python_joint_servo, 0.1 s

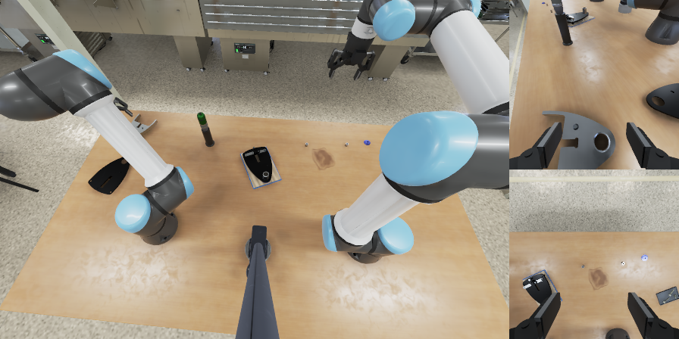R joints 1 7 80 87 90 1, 600 -277 365, 1 1 -100, 0 -100 -1, 85. L joints -51 37 76 69 77 12, 534 709 108, -25 -67 -69, -93 37 -2, 82. Camera -95 5 846, 48 4 -88, 8 -100 0
right.servo_j([0.015, 0.116, 1.404, 1.522, 1.569, 0.015])
right.gripper.move(0.085)
left.servo_j([-0.892, 0.650, 1.332, 1.198, 1.342, 0.203])
left.gripper.move(0.082)

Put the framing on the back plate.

right.servo_j([0.016, 0.117, 1.403, 1.521, 1.570, 0.016])
left.servo_j([-0.909, 0.689, 1.344, 1.230, 1.332, 0.206])
